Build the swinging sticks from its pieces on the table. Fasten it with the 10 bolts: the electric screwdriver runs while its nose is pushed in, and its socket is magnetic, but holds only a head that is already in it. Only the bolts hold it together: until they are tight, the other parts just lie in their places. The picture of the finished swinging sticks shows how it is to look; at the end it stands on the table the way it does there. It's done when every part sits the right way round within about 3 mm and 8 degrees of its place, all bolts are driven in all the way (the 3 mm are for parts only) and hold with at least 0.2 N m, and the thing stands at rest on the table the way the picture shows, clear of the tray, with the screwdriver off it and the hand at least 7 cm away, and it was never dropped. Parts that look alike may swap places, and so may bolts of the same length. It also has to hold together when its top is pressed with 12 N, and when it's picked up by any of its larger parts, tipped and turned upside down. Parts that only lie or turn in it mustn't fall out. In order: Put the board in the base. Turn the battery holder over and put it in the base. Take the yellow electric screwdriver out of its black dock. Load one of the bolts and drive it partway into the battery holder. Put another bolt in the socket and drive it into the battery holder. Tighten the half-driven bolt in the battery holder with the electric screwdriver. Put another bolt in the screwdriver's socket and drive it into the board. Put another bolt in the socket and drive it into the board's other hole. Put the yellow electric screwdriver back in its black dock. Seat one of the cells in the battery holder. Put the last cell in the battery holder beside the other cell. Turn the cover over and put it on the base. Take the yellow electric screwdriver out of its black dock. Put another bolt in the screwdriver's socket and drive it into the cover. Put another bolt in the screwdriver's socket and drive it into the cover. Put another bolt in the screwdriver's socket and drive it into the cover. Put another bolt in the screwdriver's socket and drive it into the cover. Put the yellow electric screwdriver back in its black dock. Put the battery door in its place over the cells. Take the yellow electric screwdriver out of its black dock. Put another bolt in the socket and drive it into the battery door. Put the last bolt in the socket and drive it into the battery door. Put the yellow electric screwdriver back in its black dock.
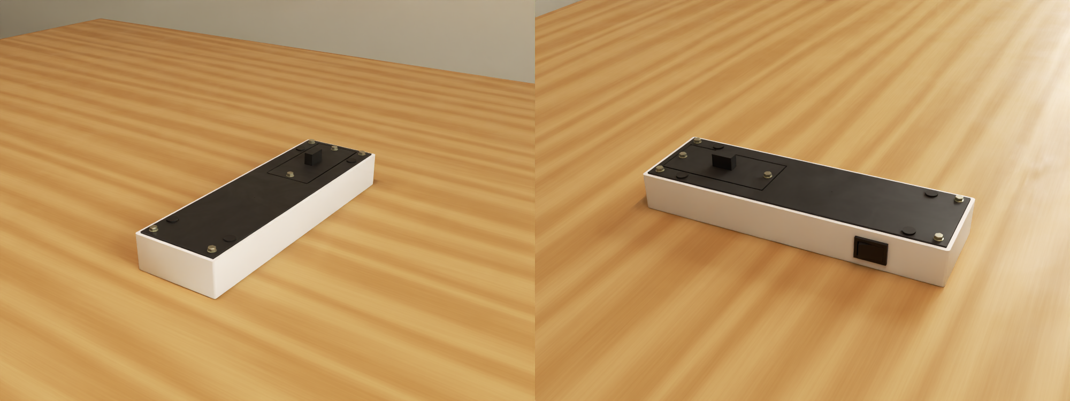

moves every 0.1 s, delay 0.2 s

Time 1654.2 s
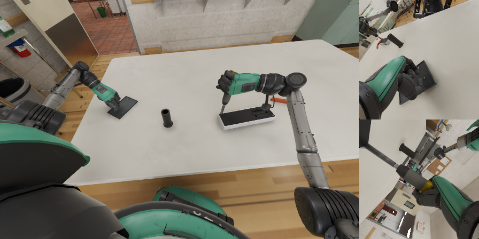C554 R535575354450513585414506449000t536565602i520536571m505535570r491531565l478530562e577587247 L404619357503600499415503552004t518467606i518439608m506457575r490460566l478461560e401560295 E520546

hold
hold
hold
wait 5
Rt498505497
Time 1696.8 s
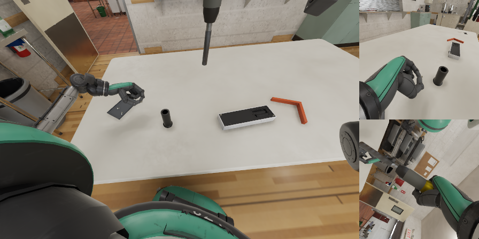C555 R503496329442512580419504441000t536565602i519536571m505535569r491532564l478531561e585551270 L450596344557577471444510418000t518461606i519448608m506456570r490459563l479461557e388573258 E520546

L469521513510501516500
Rm500510488 L469521513510501516500t500498499
L469520513511501516500
Rl499508487 L469520512510501516500
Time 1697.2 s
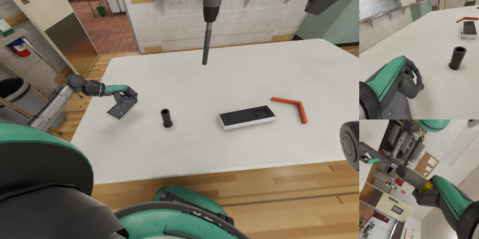C555 R503496329442512580419504441000t536565602i519536571m505535569r491532564l478531561e585551270 L438604349540590481441509419000t518461606i519448608m506456570r490459563l479461557e386570258 E520546

Ri502508486 L471519512510501515500
L473519511509501514500
Rl500508487 L478518509508501512500
L483516506506501509500
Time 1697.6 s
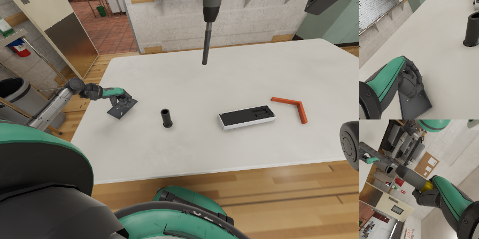C555 R503496329442512580419504441000t536565602i519536571m505535569r491532564l478531561e585551270 L424613355519598494438507422000t518461606i519448608m506456570r490459563l479461557e386569258 E520546

L491514503503500505500e499499499
Rt498504498 L496511502502500502500
L499508501
L500504500
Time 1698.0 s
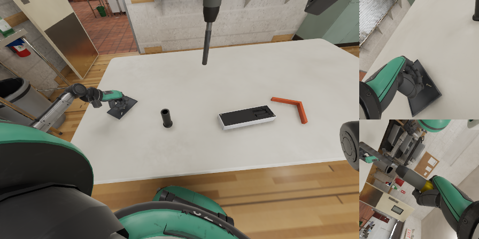C555 R503496329442512580419504441000t536565602i520536571m505535569r491532564l478531561e585551270 L415621359504600503436505423000t518461606i519448608m506456570r490459563l479461557e385569257 E520546

hold
L500500499
hold
hold
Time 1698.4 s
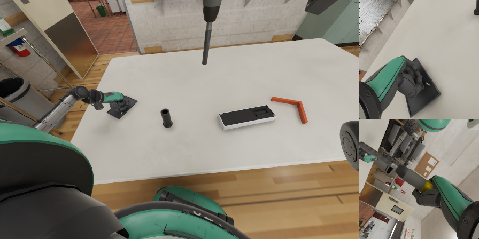C555 R503496329442512580419504441000t536565602i520536571m505535569r491532564l478531561e585551270 L415623359504600504436506423000t518461606i519448608m506456570r490459563l479461557e386569257 E520546

hold
hold
Rl501508486
L500500500
L500501500
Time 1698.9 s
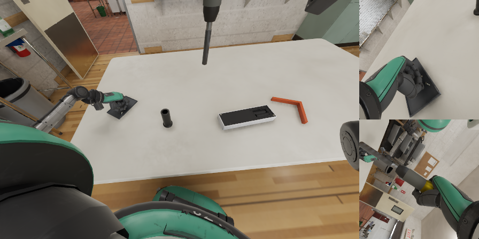C555 R503496329442512580419504441000t536565602i520536571m505535569r491532564l478531561e585551270 L415623359504600504436506423000t518461606i519448608m506456570r490459563l479461557e386569257 E520546

L500502500t500499499
hold
L500499500
Li500501500
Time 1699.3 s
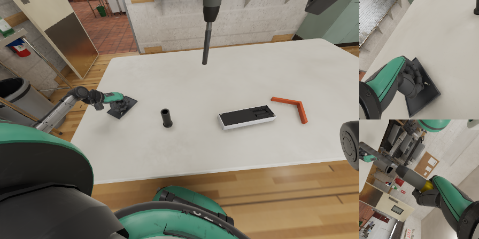C555 R503496329442512580419504441000t536565602i520536571m505535569r491532564l478531560e585551270 L415623359504600504436506423000t518461606i519448608m506456570r490459563l479461557e386570257 E520546

Rl500508487
Rt497505497
hold
Lt500498499
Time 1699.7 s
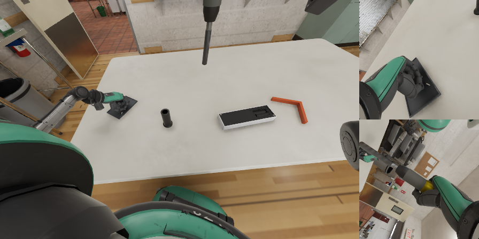C555 R503496329442512580419504441000t536565602i520536571m505535569r491532564l478531561e585551270 L415623359504600504436506423000t518461606i519448608m506456570r490459563l479461557e386570257 E520546

hold
hold
Lt500499500
Lt500501500i500499500
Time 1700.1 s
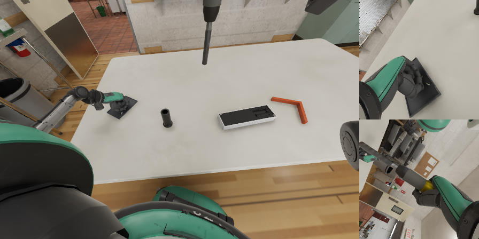C555 R503496329442512580419504441000t536565602i520536571m505535569r491532564l478531561e585551270 L415623359504600504436506423000t518461606i519448608m506456570r490459563l479461557e386570257 E520546

Lt500502500
Lt500503500i500498500
Lt500507500i499492500m500500501r500500501l500500501
Rt498504497 Lt500505500m500500502r500500502l500500502
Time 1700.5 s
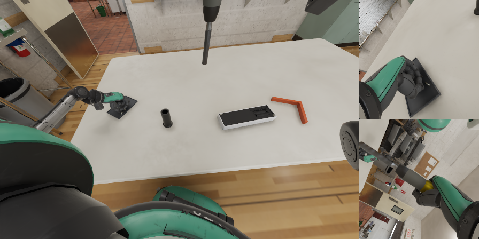C555 R503496329442512580419504441000t536565602i520536571m505535569r491532564l478531561e585551270 L415623359504600504436506423000t518461606i519447608m506456570r490459563l479461557e386570257 E520546

Lt500503500m500500502
Lm500500502r500500502l500500502
Rt498504498 Lm500500502
hold
Ll501500500
hold
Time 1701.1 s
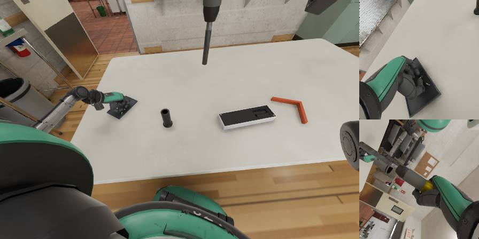C555 R503496329442512580419504441000t536565601i520536571m505535569r491532564l478531561e585551270 L415623359504600504436506423004t518467606i518439608m506456574r490459566l478461559e386570257 E520546

hold
Rl499508487
hold
Rt498504498
Rm501510488r500511488l500508487
hold
hold
hold
Rm500510488r499511488
hold
hold
hold
Rm499510488
Rr498511488
Ri502508485
hold
hold
hold
Rl501508487
hold
Rt498505498r499511487
hold
Rl500508487
hold
hold
hold
hold
Rt498505496
hold
Rm500510488
hold
hold
Ri501508486
hold
hold
Rt498504498l499508487
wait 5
Rt497504498 L500499499
Rl500508487 L500498499
L500496499
L500493500
L500489500
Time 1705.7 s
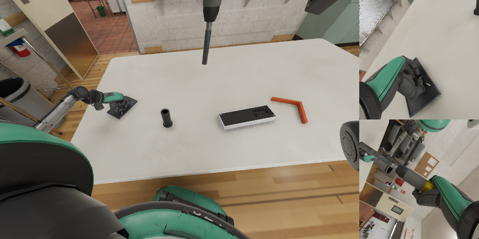C555 R503496329442512580419504441000t536565601i519536571m505535569r491532564l478531560e585551270 L415623359504600504436506423004t518467606i518439608m506456574r490459566l479461559e386570257 E520546

L500487499499500501500
L500487499
Ri502508486 L500491500
L500497500499500500500
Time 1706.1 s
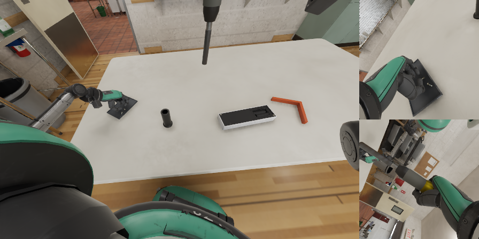C555 R503496329442512580419504441000t536565601i519536571m505535569r491532564l478531560e585551270 L415619359503600504436505423004t518467606i518439608m506456574r490459566l479461559e385568257 E520546

Rl501508487 L500502500t500497499i500503498m500500499
L500504500499500501500t500494498i501506497m500500497r500500497l500500498
Lt501491496i502508496
Lm500500497r500500497l501500497
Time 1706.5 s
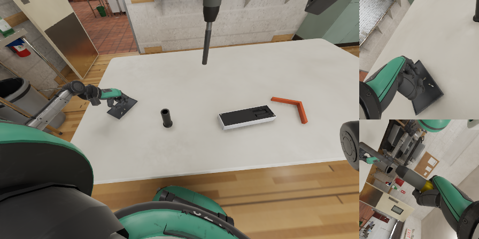C555 R503496329442512580419504441000t536565602i520536571m505535569r491532564l478531560e585551270 L415618359503600503436504423003t518466606i518440608m506456574r490459566l479461559e384567258 E520546

Rl500508487 Lt499504502i499496502m500501500r500500499l501500500
Lt499506503m500500504r500500502l500500502
Li499495503m500501503l500500502
Lt500502501m500500502r500500502l500500502
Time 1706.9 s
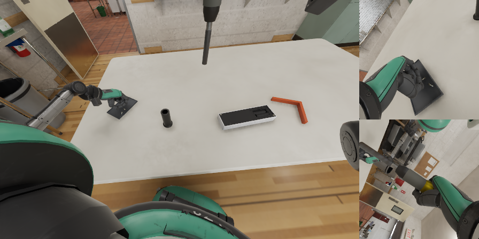C555 R503496329442512580419504441000t536565602i520536571m505535569r491532564l478531560e585551270 L415618359502600502436503423000t518460603i520445605m506456570r490459563l479461557e384567258 E520546

Lt500501501r500500502
hold
hold
hold
Rt498504498
hold
hold
hold
Rl499508488
hold
hold
hold
hold
hold
Rl500508487
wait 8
Rl501508487
Ri502508485
hold
hold
Rt499505497
Rl500508487
Rm501510488
hold
hold
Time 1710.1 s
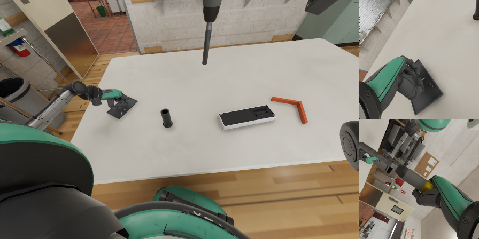C555 R503496329442512580419504441000t537565602i520536571m506535569r491532564l478531561e585551270 L415618359502600502436503423002t518466607i519441608m506457574r490460566l479461559e384567258 E520546

hold
Rm500510488
L500500499
L500502499500501500500
L500504500501502500500
Rm499510488 L499508500501504500500
L499511499500504500500
Rt497505498l499507487 L499510499500503499500
L500506500
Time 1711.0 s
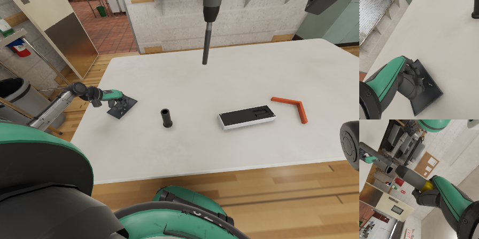C555 R503496329442512580419504441000t537565602i520536571m506535569r491532564l478531561e585551270 L415620359502600503434504425002t518466607i519441608m506457574r490460566l479461559e385568258 E520546

L500503499500501500500
L500500499
hold
Rl500508487
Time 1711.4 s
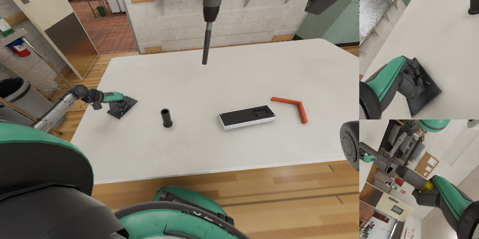C555 R503496329442512580419504441000t537565602i520536571m505535569r491532564l477531560e585551270 L415623359503600503432504427002t518466607i519441608m506457574r490460566l479461559e386569259 E520546

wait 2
L500500500
Rt497505496 L500501500
Rl501508487 L500502500
L500502499
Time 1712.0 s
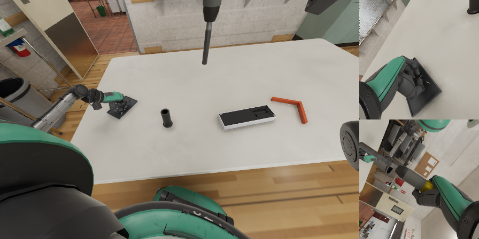C555 R503496329442512580419504441000t536565602i520536571m505535569r491532564l478531560e585551270 L414623359502600503432503427002t518466607i519441608m506457574r490460566l479461559e386569259 E520546

L500502499
Rm500510488 L500502499
L500500500
Li499500500
Rt498504498
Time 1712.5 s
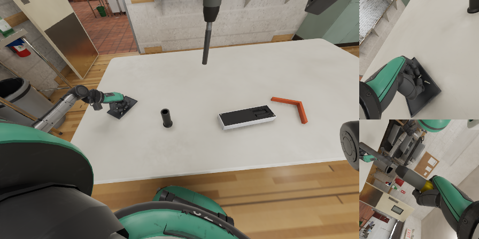C555 R503496329442512580419504441000t536566601i520536571m505535569r491532564l478531560e585551270 L414624359502600503432504427001t517465606i519441608m506457574r490460566l479461559e386569259 E520546

Ri501508486
Rl500508487
hold
Rt498504498
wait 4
Ri502508486l499507487 Lt500497500i500503500
Lt500496500i501505500
hold
Li501505500
Lt500499500i500504500
Rl500508487 Lt500498500
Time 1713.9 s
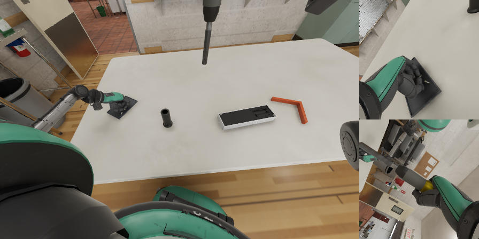C555 R503496329442512580419504441000t536565601i520536571m505535569r491532564l478531560e585551270 L414624359502600503432503427000t517462606i519445608m506457574r490460566l479461559e386569259 E520546

Lt500501500i499500500
Lt500500499i500501499m500499499r500500499l500500499
Lm500499498r500500498l500500498
Rl500508487 L500498500t500499500i500502500m500500498r500500497
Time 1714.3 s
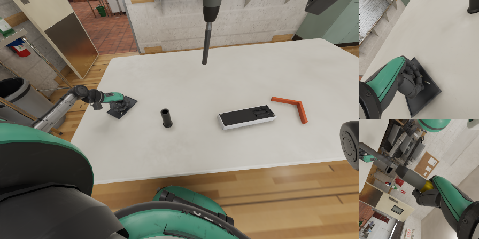C555 R503496329442512580419504441000t536565601i520536571m505535569r491532564l478531560e585551270 L414624359502600503432504427000t517461606i519447608m506457574r490460566l479461559e386569259 E520546

L500495499m500500498
L501491499l500499499
L501488499t500498499r500500499
L500487500i500502499
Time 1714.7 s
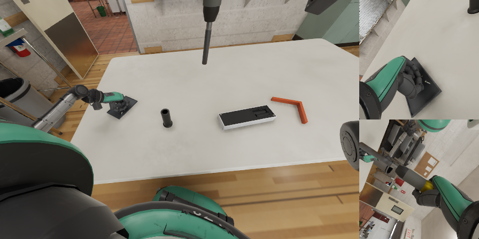C555 R503496329442512580419504441000t536565601i520536571m505535569r491532564l478531560e585551270 L414623359502600503432504427000t517462606i519448608m506457571r490460564l479461558e386569259 E520546

Rm501510488l501508487 L500489500
L500494500
L500497500
hold
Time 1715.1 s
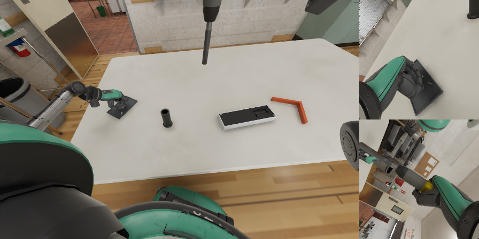C555 R503496329442512580419504441000t536565601i520536571m506535569r491532564l478531560e585551270 L415619359502600503432504427000t517461606i519448608m506456571r490460563l478460557e385568259 E520546

hold
Rm500510488l500508487
hold
hold
hold
Rm499510488
hold
hold
hold
Rl499507487
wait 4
L500497499
Rl500508487 L501494498500500499500t500499500
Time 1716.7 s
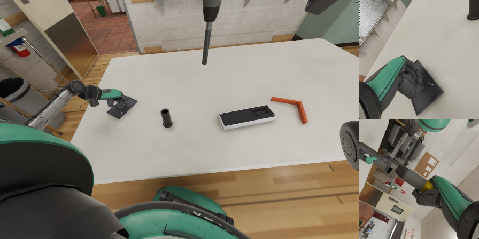C555 R503496329442512580419504441000t536565601i520536571m505535569r491532564l478531560e585551270 L415618359502600503432503427000t517461606i519448608m506456571r490460563l478460557e385567259 E520546

L505489493498499497500
L510485487496499494500
L517482480493499490500
L522481474491499487500
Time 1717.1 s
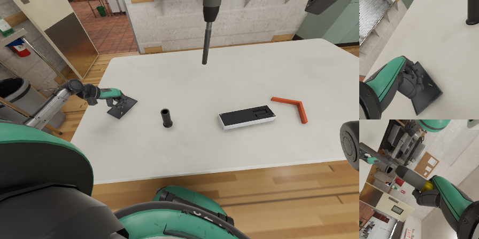C555 R503496329442512580419504441000t536565601i520536571m505535569r491532564l478531560e585551270 L416615357505600501432504426000t517461607i519448608m506456571r490460563l478460557e384567258 E520546

Rm500510488l500508487 L526481472489498485500
Rt497505498 L528481473489498484500
L530482475488498484500
L530482477488498484500
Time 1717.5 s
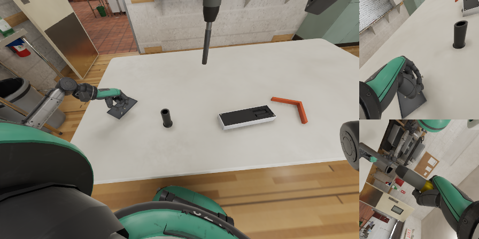C555 R503496329442512580419504441000t536565601i520536571m505535569r491532564l478531560e585551270 L426608347523597489435507424000t517461607i519449608m506456571r490460563l478460557e385569253 E520546

L531483478488498484500e503505493
L531483478489498484500
Rl501508488 L532483479489498484500t500498499
L532482481489498483500
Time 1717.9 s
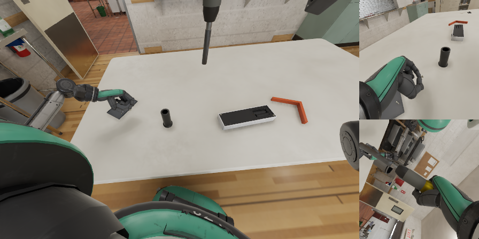C555 R503496329442512580419504441000t536565602i520536571m505535569r491532564l478531560e585551270 L439600337544587476439509421000t517461607i519449608m506456571r490460563l478460557e386572250 E520546

L533482483488498483500
L534483483488498484500
L535483484489498484500
Rl500508488 L535483484489498484500
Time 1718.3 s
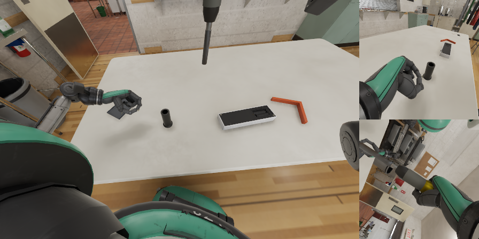C555 R503496329442512580419504441000t536565602i520536571m505535569r491532564l478531560e585551270 L453593329563570465444510418000t517461606i519449608m506456571r490460563l478460557e389576247 E520546

Rt498505496 L535483485489498483500e509510494
L535484486489498483500
L536484488489498484500
L537484489489498484500
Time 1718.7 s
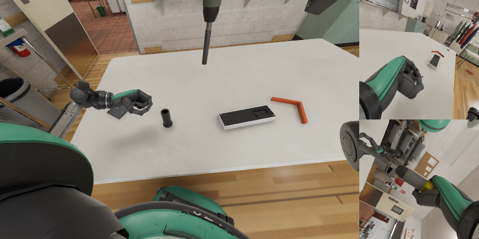C555 R503496329442512580419504441000t536565602i520536571m505535569r491532564l478531560e585551270 L468585323577548458448509415000t517461606i519449608m506456571r490460563l478460557e393580244 E520546

L537483490489498484500
L537484490489497484500
Rm501510489 L538484492489497484500
Rt498504498l499508488 L539485493489497484500
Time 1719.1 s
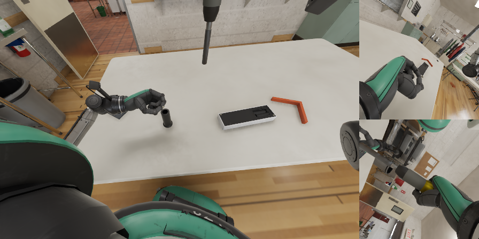C555 R503496329442512580419504441000t536566601i520536571m505535569r491532564l478531560e585551270 L481578319585526455451507413000t517461606i519449608m506456571r490460563l478460557e398585243 E520546

L540485495489498484500
L541485496489498484500
Rr499511488 L538486498490498485500
Rm500510488 L534487500491498487500
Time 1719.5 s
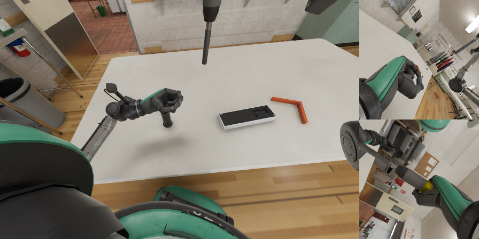C555 R503496329442512580419504441000t536566601i520536571m506535569r491532564l478531560e585551270 L499570316589496456456503410000t517461606i519449608m506456571r490460563l478460557e406591242 E520546

L526491501493498491500
Rl500508488 L517494501495498494500
L508497500
Rm499510488
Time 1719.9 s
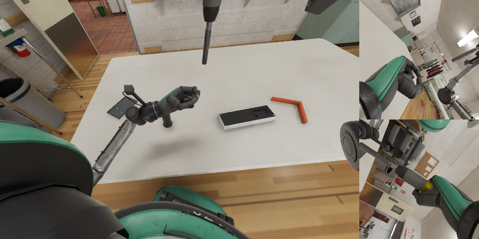C555 R503496329442512580419504441000t536566601i520536571m506535569r491532564l478531560e585551270 L511565316588477459458501409000t517461606i519449608m506456571r490460563l478460557e416597243 E520546

L500500500
hold
hold
hold
hold
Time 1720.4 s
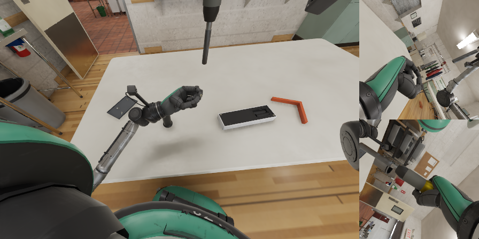C555 R503496329442512580419504441000t536566601i520536571m505535569r491532564l478531560e585551270 L513565316588474460459500409000t517461606i519449608m506456571r490460563l478460557e418598243 E520546

hold
hold
Ri501508485
hold
Rm500510488
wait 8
Ri502508486
hold
hold
hold
Rl501508488
hold
hold
Rl500508488
Lt501498499
Rm501510488
hold
hold
Rm500510488
hold
hold
hold
hold
hold
hold
Rl499508489
Rm499510488
hold
hold
hold
hold
Rm500510488
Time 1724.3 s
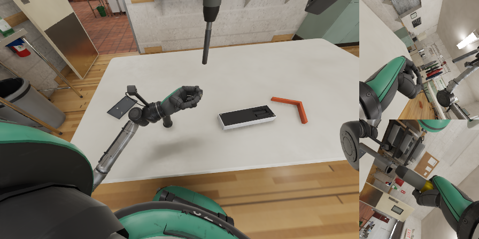C555 R503496329442512580419504441000t536566601i520536571m505535569r491532564l478531560e585551270 L513565316588474460459500409000t518461606i519449608m506456571r490460563l478460557e417598243 E520546

hold
Rl500508488
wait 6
Ri502508485 Lt500499499
hold
R500501499
R499506499499498500500 L500499500501500499500
R499514498499494500500 L500499500502500499500t500498500
R498524496500490499500 L500500500503500498500
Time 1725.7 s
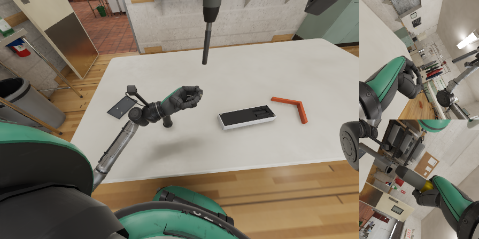C555 R503496329442512580419504441000t536566601i520536571m505535569r491532564l478531560e585551270 L513565316588474460459500409000t518461606i519449608m506456571r490460563l478460557e417598243 E520546

R497533496500488499500 L500500500
R497538496500487499500 L500500500502500499500
R497536497499488500500m501510488e499518491 L500499499502500499500i501502498
R498529497499491500500
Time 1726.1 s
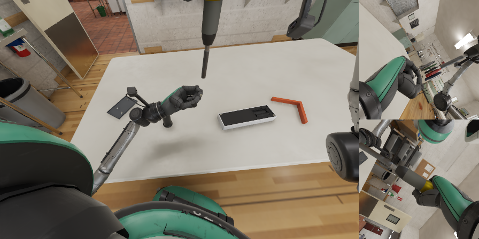C555 R501507328431512572428505430000t536565601i520536571m505535569r491532564l478531560e584558268 L513564316588474460459503409000t518461607i519449608m506456571r490460563l478460557e419598243 E520546

R499520498499495499500
R499511498m500510488
R499505500 L500499500i500502499
Rl501508487
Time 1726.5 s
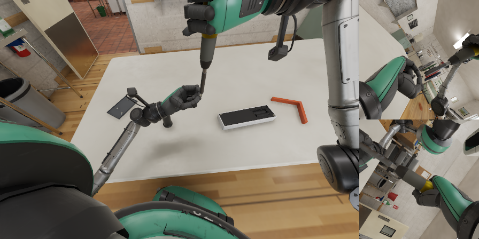C555 R500518326424512564436504423000t536566601i520536571m506535569r491532564l478532560e583565265 L513564316587474459459505409000t518461607i520449608m506456571r490460563l478460557e420599242 E520546

hold
hold
hold
hold
